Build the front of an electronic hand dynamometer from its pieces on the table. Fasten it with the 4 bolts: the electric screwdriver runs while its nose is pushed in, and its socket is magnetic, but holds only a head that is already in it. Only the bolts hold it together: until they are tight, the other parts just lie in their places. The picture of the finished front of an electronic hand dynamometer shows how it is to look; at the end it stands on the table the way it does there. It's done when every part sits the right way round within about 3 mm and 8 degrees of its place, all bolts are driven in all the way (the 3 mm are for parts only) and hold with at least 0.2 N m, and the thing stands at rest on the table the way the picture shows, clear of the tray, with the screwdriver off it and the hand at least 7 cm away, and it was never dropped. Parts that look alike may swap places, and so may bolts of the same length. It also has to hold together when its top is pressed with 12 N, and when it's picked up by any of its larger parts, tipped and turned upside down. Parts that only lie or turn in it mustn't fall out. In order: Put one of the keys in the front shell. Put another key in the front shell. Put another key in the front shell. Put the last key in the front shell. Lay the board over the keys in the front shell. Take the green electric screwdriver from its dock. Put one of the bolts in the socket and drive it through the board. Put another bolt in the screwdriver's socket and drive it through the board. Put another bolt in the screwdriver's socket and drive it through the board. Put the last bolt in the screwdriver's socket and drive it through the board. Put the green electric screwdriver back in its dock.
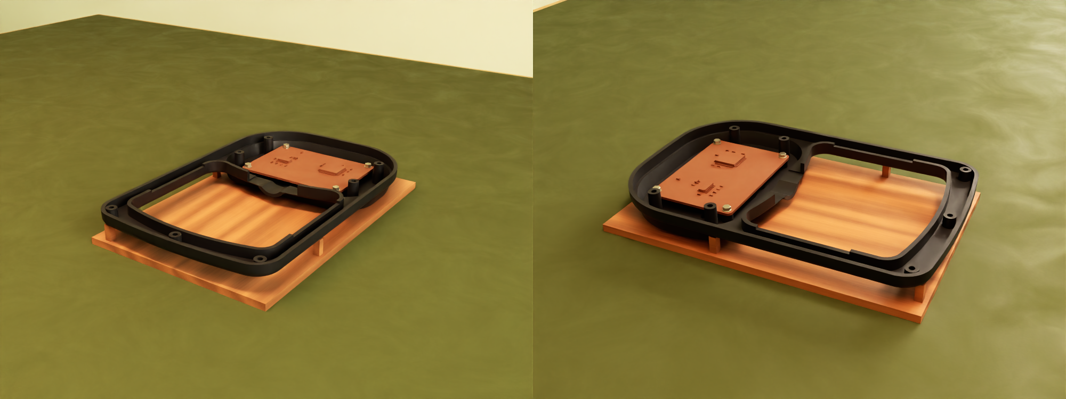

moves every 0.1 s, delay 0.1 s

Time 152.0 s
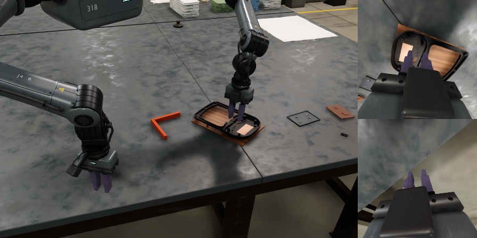C534 R445674412500600500597500474022e381571398 L553678505495600493416500554026e559582579

Re500502496
Le504501499
R501499499
hold
hold
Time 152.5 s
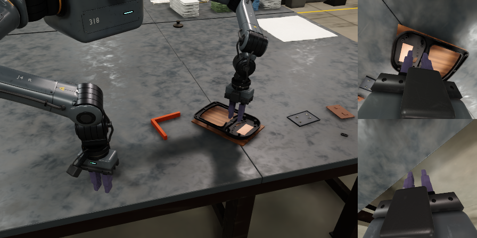C534 R444674412500600500597500474022e381571397 L553677505495600493416500554026e561583579

hold
B501503497
B506513488
B512527475
B517539464
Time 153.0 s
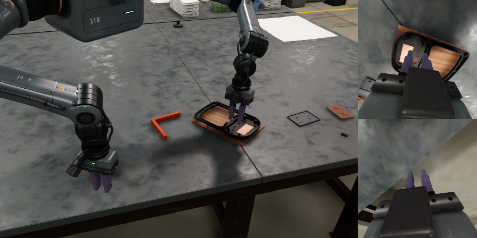C534 R444674413499600500596501472022e382572401 L555678503494600493417500556026e568583576

B521547457
B523551453
B524551452
B522547455
B518539463
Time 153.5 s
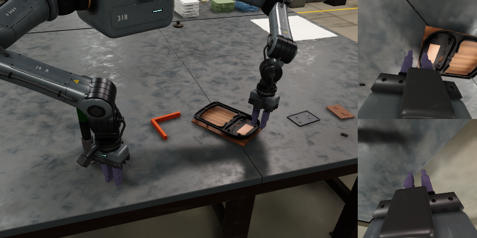C534 R453674421500600500590500456022e388572420 L577678491494600494428500570026e602583560

B512527474
B506513487
hold
hold
hold
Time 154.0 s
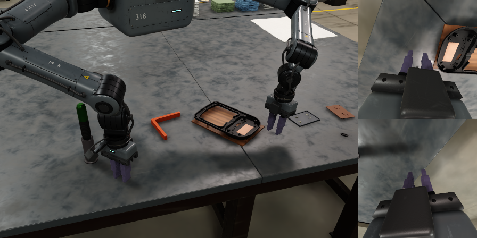C534 R455674423500600500587500450022e390572425 L585678485493600494433500574026e611583555

hold
hold
hold
hold
hold
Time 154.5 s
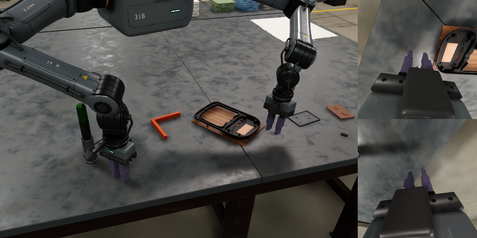C534 R455674423500600500587500450022e390572425 L584678485493600494433500574026e611583555

hold
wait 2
L502500499500501500500
L508500497500504500500
L515500494500507499500
L524499490500512499500
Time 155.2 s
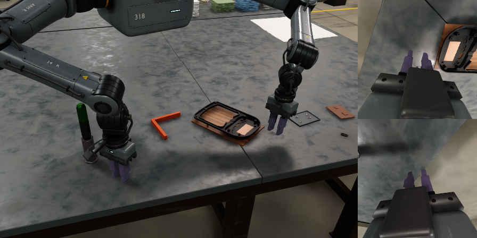C534 R455674423500600500587500450022e390572425 L588678484494600495437500578026e611583554

L531499486500516499500
L535499485500517499500
L536500486500518499500
L536500486499518498500
L536501486499518498500
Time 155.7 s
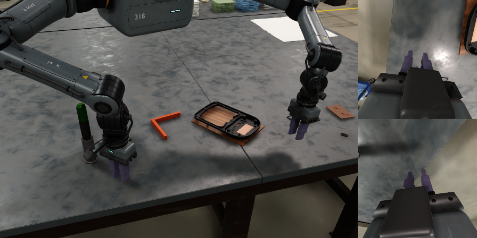C534 R455674423500600500587500450022e390572425 L606678476494600497466501594026e610581546

L535501488500518499500
L533500491500518499500
L532500496500518498500
L531501501500518498500
L530501507500518498500
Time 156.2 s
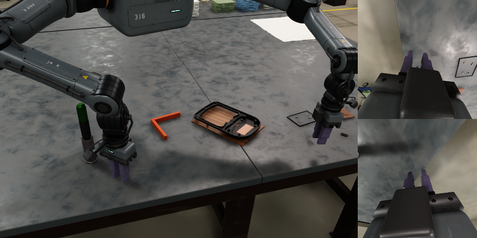C534 R455674423500600500587500450022e390572425 L625678472495600499500501600026e608579536

L529502514499518498500
L527504520499517498500
L525505525500517499500
L525505527500518499500
L526505528500518498500
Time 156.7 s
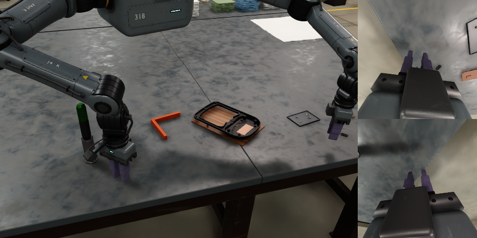C534 R455674423500600500587500450022e390572425 L640680483498600500533501594026e610577540

L525505530500518498500e504494513
L524505529500518499500
L525504529500517499500
L522504526500516499500
L517503520499512499500
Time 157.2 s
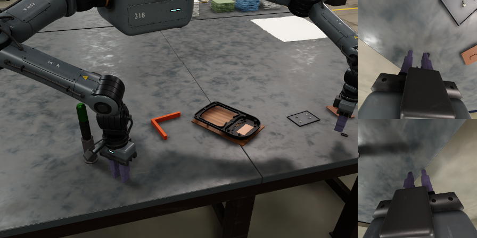C534 R455674423500600500587500450022e390571425 L654683499500600500563500578026e611576546

L510502512500507499500
L504501505500503499500
L501500500500501500500
hold
L500500500
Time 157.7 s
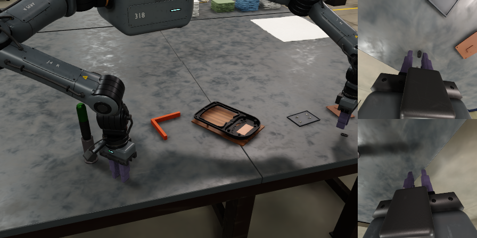C534 R455674423500600500587500450022e390571425 L657683502500600500568500573026e612576547

hold
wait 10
L501503501500499500496
L502508502500496500500
L503513503500493500500
L503516503500492500506
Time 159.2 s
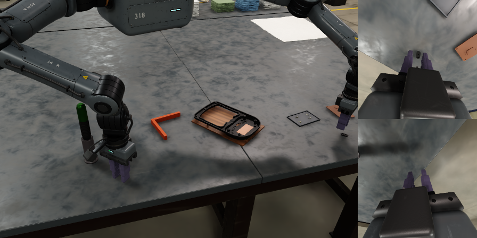C534 R455674423500600500587500450022e390571425 L657686503500600500563500577024e611578546

L503515502500494499500
L502513501500497499500
L501510501
L500507501
L500504500
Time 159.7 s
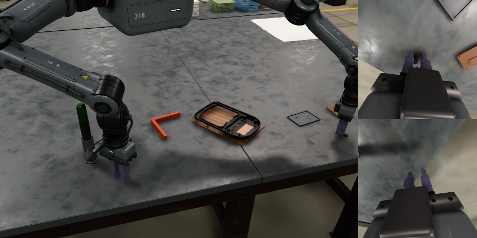C534 R455674423500600500587500450022e390571425 L658693503501600500559499581022e609583543

L500504501
L500504501
L500504500
hold
hold
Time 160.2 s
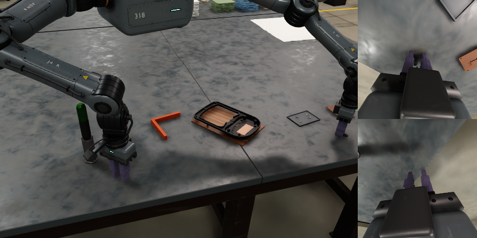C534 R455674423500600500587500450022e390571425 L658694503501600500559500581022e608584542

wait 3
L500503500500500500496
hold
hold
L500502500500500499496
hold
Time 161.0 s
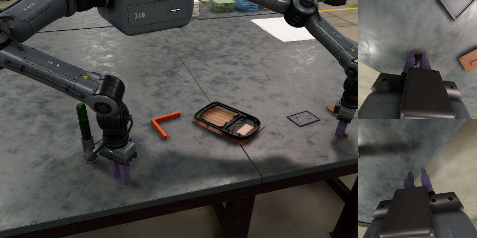C534 R455674423500600500587500450022e390571425 L658694503500600500559500581016e608584542

L500502500500500500496
hold
L500502500500500499497
hold
L500502501500500500497
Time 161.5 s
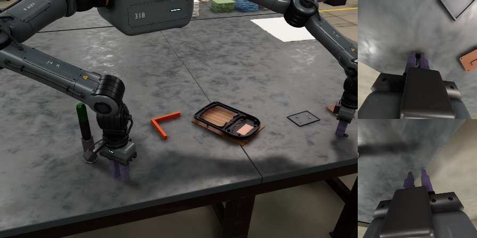C534 R455674423500600500587500450022e390571425 L658694503501600500559500581013e608584542

L500503501500500500497
L500502501500500499497
hold
hold
hold
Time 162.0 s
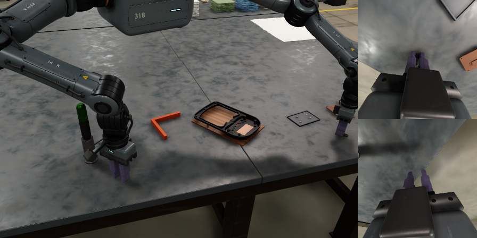C534 R455674423500600500587500450022e390571425 L658694503501600499559500581012e608584542

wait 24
L500496501
L499488501
L500475500
L501465500
L501468500
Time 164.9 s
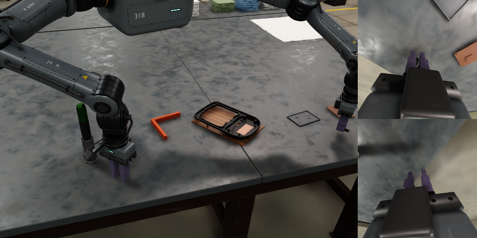C534 R455674423500600500587500450022e390571425 L658684503502600499559500581012e612577549

L500479501
L499490500
hold
hold
hold
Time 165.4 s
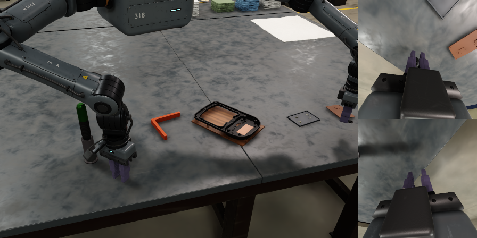C534 R455674423500600500587500450022e390571425 L658678504501600499559500581012e613573551

hold
L500500500 B499498500
B494493500
B487484500
B479475500
B472467500
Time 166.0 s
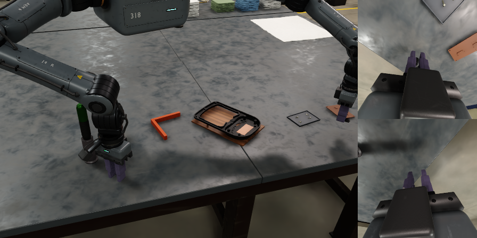C534 R448674424500600500587500450022e382571426 L651678505501600500559500581012e605574552

B466460500
B462455500
B460452500
B460451500
B461453500
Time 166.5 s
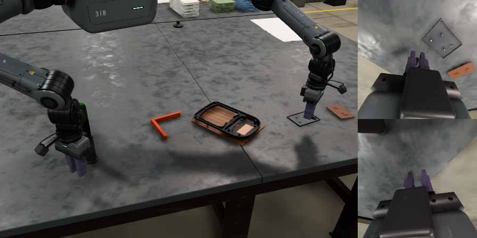C534 R415674430500600500587501450022e351571432 L618678511501600500559500581012e573574558

B463456499
B466460499
B472466500
B478473500
B485482500
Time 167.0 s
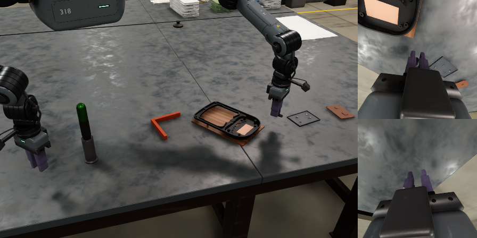C534 R388674435500600500587501450022e324571437 L591679515501600500559500581012e546574563

B493492500
hold
hold
hold
hold
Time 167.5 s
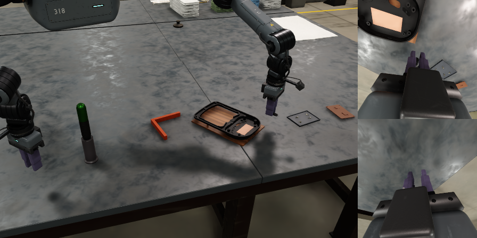C534 R387674435500600500587500450022e321571438 L590678516501600499559500581012e544573563

hold
hold
hold
hold
hold
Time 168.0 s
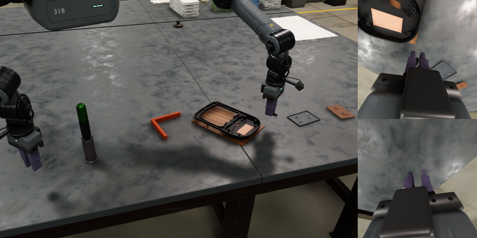C534 R386674436500600500587500450022e321571438 L589678516501600500559500581012e544574563

hold
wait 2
L499500505501502500500
L497499511502505500500
L495498521503510500500
L492499530504515501500
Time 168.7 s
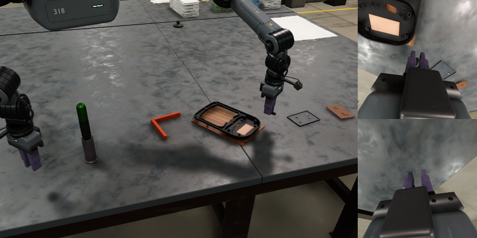C534 R386674435500600500587500450022e321571438 L588678521502600502566497575012e545572567

L491499535505517501500
L491498535505517500500
L491498535505517500500
L491498535505517501500
L492498535505518501500
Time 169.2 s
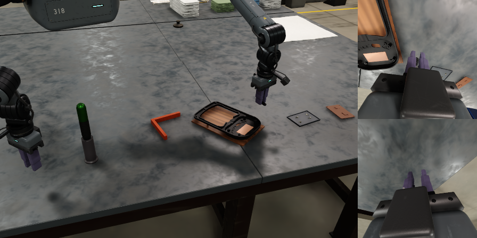C534 R386674436500600500587500450022e321571438 L584677540503599511586492550012e545568582

L491499536506518501500
L491499536506517501500
L491498533505517500500
L491497526505517500500
L491498518506517501500
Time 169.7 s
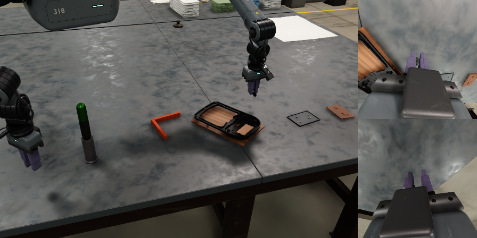C534 R386674436500600500587500450022e321571438 L579676558508598520598489517012e543565596

L492499508506518501500
L492499500505518500500
L491499490505517500500
L490500482506517501500
L490500474505517501500e506500474
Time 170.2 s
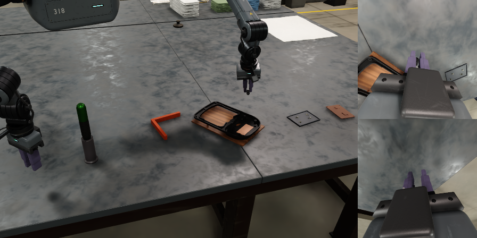C534 R386674436500600500587500450022e321571438 L574675556515595526598489482012e544566593

L491499469505517500500
L491499467505518500500
L491500467505518501500
L491500466505517500500
L490500466506517500500
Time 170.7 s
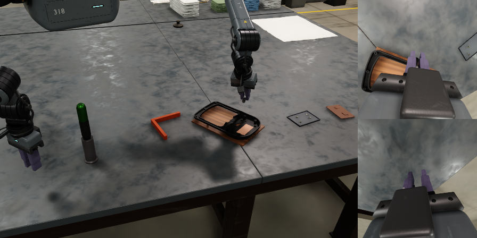C534 R386674436500600500587500450022e321571438 L569675539524593529586493450012e546566576

L490500466506518500500
L491500466505517500500
L493504468504516501500
L494510472504514501500
L496515481503509500500
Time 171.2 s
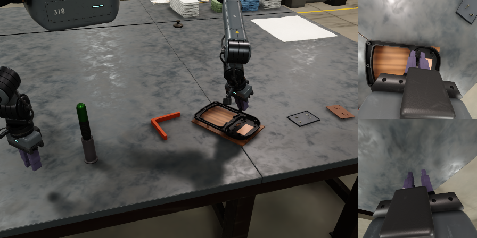C534 R386674436500600500587500450022e321571438 L564677521533590529567500425012e543569558

L498517492501504500500
L500512499
hold
hold
L500500500
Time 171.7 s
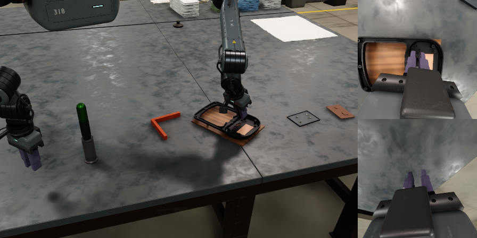C534 R386674436500600500587500450022e321571438 L564682519534590528564500423012e542572554

hold
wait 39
L500501500
L501505500500500499500
L501509500
L500510500
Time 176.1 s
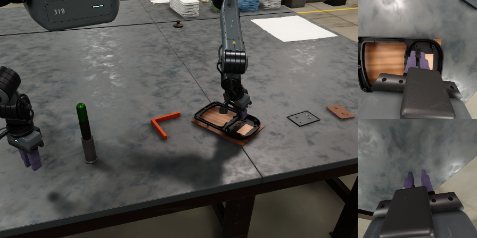C534 R386674436500600500587500450022e321571438 L564684519534589528564500423012e542573553

L500509500
L500507500
L500504500
L500503500
L500503500
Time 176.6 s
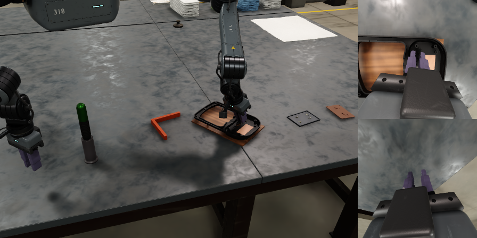C534 R386674436500600500587500450022e321571438 L564687519534590528564500423012e541575552

L500502500
L500502500501500500503
hold
hold
hold
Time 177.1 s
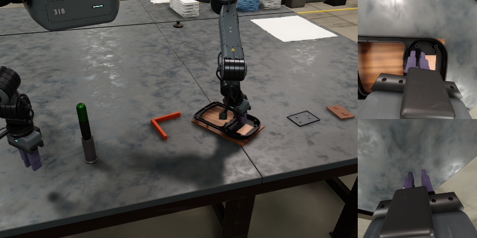C534 R386674435500600500587500450022e321571438 L564688519534589529564500423012e541576551

hold
hold
hold
L500498499
L500496499
L500494500
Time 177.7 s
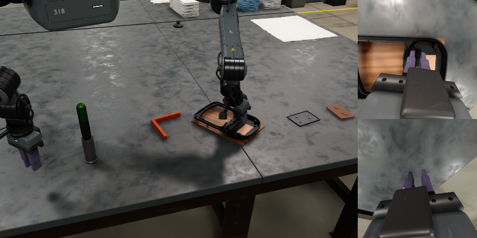C534 R386674436500600500587500450022e321571438 L564688519534589529564500423015e541575551

L500494500
hold
hold
hold
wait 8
L500500500499500500485
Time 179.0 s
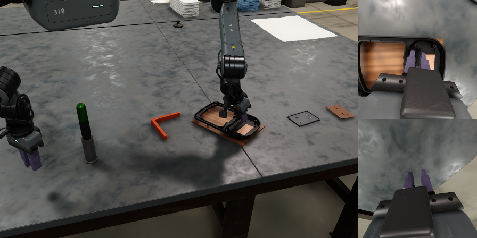C534 R386674436500600500587500450022e321571438 L564686519534589529564500423015e541575552

L500500500498500501500
L500500500497500504500
L501500498494500508500
L501501496490500511500
L500502497488500513500
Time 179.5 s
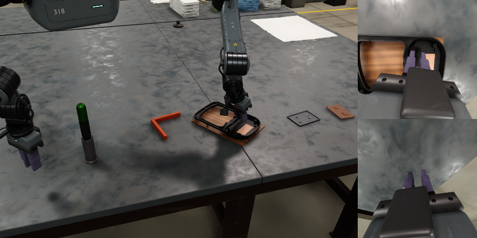C534 R386674435500600500587500450022e321571438 L564686518527594523564500423015e543573559

L499504498488500513500
L499505499490500511500
L500504499493500508500
L500503499496500504500
L499504500
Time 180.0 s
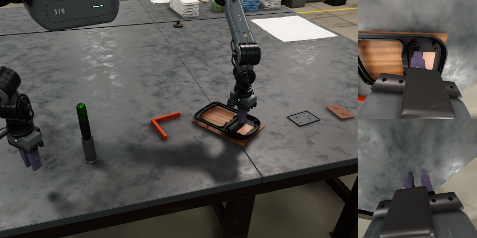C534 R386674436500600500587500450022e321571438 L564688517508600506564500423000e545572569

L498505499
L499504499
L498502498
L497501497
L496502497
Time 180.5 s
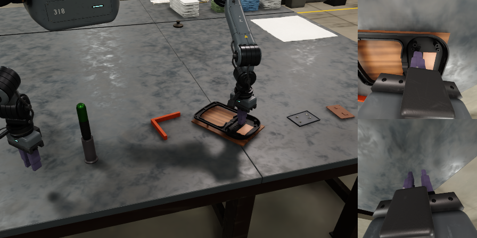C534 R386674436500600500587500450022e321571438 L563690516507600506564500423000e544573568

L497503498
hold
hold
hold
hold
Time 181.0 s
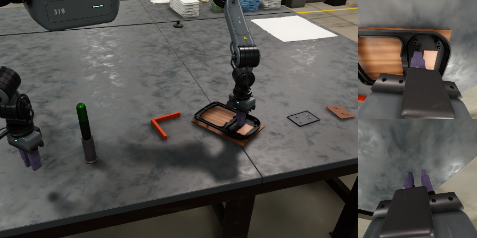C534 R386674436500600500587500450022e321571438 L562691516507600506564500423000e544574567

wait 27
L499499500
L499494499
L500485499
L501475500e503485508
L501473501
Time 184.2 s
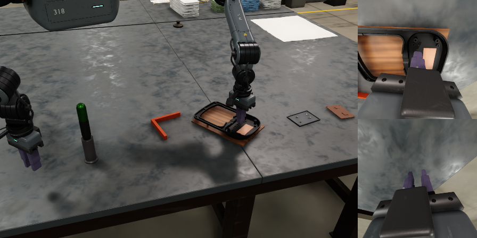C534 R386674435500600500587500450022e321572438 L562684515507600505564499423000e545570569

L500479501
L499487500
L500494499
hold
hold
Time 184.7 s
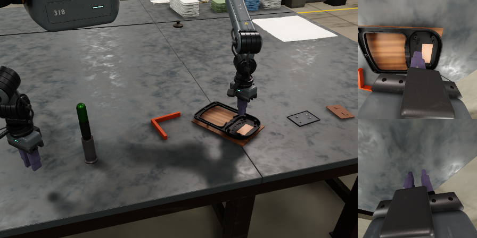C534 R386674436500600500587500450022e321572438 L562678516507600505564500423000e546567572

hold
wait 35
B504504500
B510513500
B518523500
B525531500
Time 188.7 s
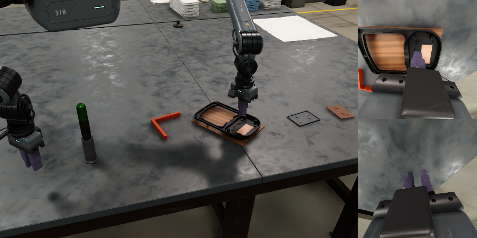C534 R390674435499600500587501450022e327572437 L565678515507600506564500423000e552567571

B531538500
B535544500
B538548500
B540549500
B540549500
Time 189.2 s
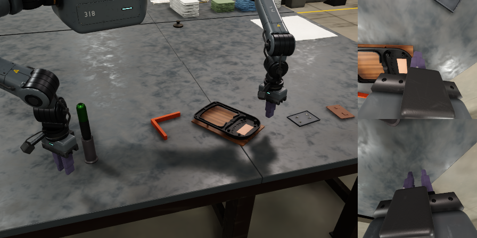C534 R420674430500600500587500450022e358572432 L596678510507600506564500423000e583567566

B538547500
B534543501
B530537501
B524530500
B517522500
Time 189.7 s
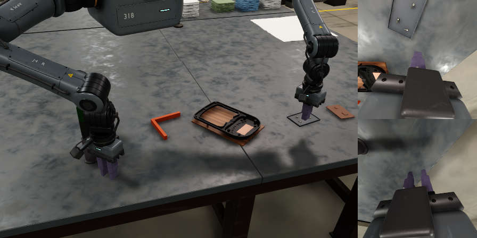C534 R451674425500600500587500450022e387572427 L626677505507600506564500423000e611567561

B510512500
hold
hold
hold
hold
